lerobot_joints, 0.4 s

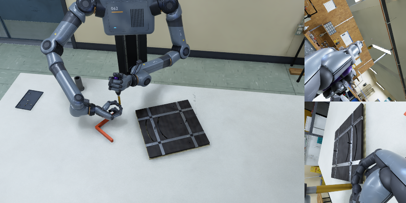R joints 36 49 -54 79 142 -59 21, 489 -63 91, -58 81 6, 65 51 -57, 0, tips 17 39 107, 24 50 109, 6 44 67, -13 42 60. L joints 8 20 -49 109 20 12 88, 478 -119 274, -5 -96 26, -97 -1 -23, 0, tips 69 -94 79, 25 -47 84, 6 -36 73, -13 -37 72. Torso joints 659. Base. Camera 1411 43 1087, -69 5 -73, 7 100 0
{"right_j1.pos": 36.1, "right_j2.pos": 49.4, "right_j3.pos": -54.0, "right_j4.pos": 79.2, "right_j5.pos": 142.1, "right_j6.pos": -59.5, "right_j7.pos": 20.7, "right_grip.pos": 0, "right_thumb_x.pos": 16.8, "right_thumb_y.pos": 39.4, "right_thumb_z.pos": 107.0, "right_index_x.pos": 24.2, "right_index_y.pos": 50.4, "right_index_z.pos": 108.7, "right_middle_x.pos": 5.6, "right_middle_y.pos": 43.7, "right_middle_z.pos": 67.3, "right_ring_x.pos": -13.4, "right_ring_y.pos": 41.7, "right_ring_z.pos": 59.9, "left_j1.pos": 8.4, "left_j2.pos": 20.2, "left_j3.pos": -49.2, "left_j4.pos": 108.6, "left_j5.pos": 20.0, "left_j6.pos": 12.5, "left_j7.pos": 87.9, "left_grip.pos": 0, "left_thumb_x.pos": 69.5, "left_thumb_y.pos": -93.8, "left_thumb_z.pos": 79.1, "left_index_x.pos": 24.6, "left_index_y.pos": -47.2, "left_index_z.pos": 84.1, "left_middle_x.pos": 5.6, "left_middle_y.pos": -35.9, "left_middle_z.pos": 72.7, "left_ring_x.pos": -12.7, "left_ring_y.pos": -37.1, "left_ring_z.pos": 72.2, "t1.pos": 658.8, "forward.pos": 0.0, "left.pos": 0.0, "turn_left.pos": 0.0}

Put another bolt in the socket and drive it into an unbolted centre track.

{"right_j1.pos": 36.1, "right_j2.pos": 49.4, "right_j3.pos": -54.0, "right_j4.pos": 79.2, "right_j5.pos": 142.0, "right_j6.pos": -59.5, "right_j7.pos": 20.7, "right_grip.pos": 0, "right_thumb_x.pos": 18.1, "right_thumb_y.pos": 42.1, "right_thumb_z.pos": 106.0, "right_index_x.pos": 24.2, "right_index_y.pos": 46.5, "right_index_z.pos": 105.9, "right_middle_x.pos": 5.6, "right_middle_y.pos": 43.7, "right_middle_z.pos": 67.0, "right_ring_x.pos": -13.2, "right_ring_y.pos": 41.7, "right_ring_z.pos": 59.8, "left_j1.pos": 8.4, "left_j2.pos": 20.5, "left_j3.pos": -49.0, "left_j4.pos": 108.8, "left_j5.pos": 20.2, "left_j6.pos": 12.4, "left_j7.pos": 88.1, "left_grip.pos": 0, "left_thumb_x.pos": 67.2, "left_thumb_y.pos": -95.3, "left_thumb_z.pos": 79.3, "left_index_x.pos": 24.7, "left_index_y.pos": -46.5, "left_index_z.pos": 82.0, "left_middle_x.pos": 5.6, "left_middle_y.pos": -37.3, "left_middle_z.pos": 67.9, "left_ring_x.pos": -12.8, "left_ring_y.pos": -37.8, "left_ring_z.pos": 68.4, "t1.pos": 658.9, "forward.pos": 0.0, "left.pos": 0.0, "turn_left.pos": 0.0}
